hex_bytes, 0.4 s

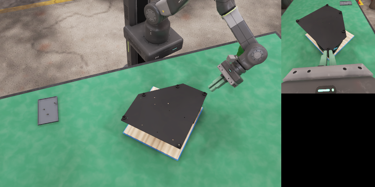R 313 894 668, -69 68 -27, -36 0 93, 6. Camera 1057, 0 81 58, 100 0 0

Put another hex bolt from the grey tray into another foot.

8B38068F1800800800F45
